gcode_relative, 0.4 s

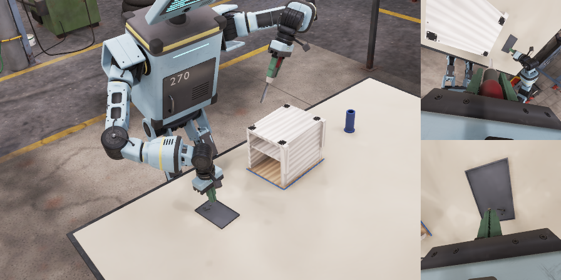R 493 -208 58, 0 9 -100, 12 -99 -9, 2. L 430 158 416, -2 -47 -88, 35 -83 43, 36. Base. Camera 1652 -917 1272, -69 44 -57, 59 80 -10

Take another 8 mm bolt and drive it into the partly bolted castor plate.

T1 G91 G1 X-17.4 Y57.3 Z55.8 A11.4 B-9.2 C26.1 S0.0
T2 G91 G1 X0.0 Y0.0 Z0.0 A0.0 B0.0 C0.0 S25.8
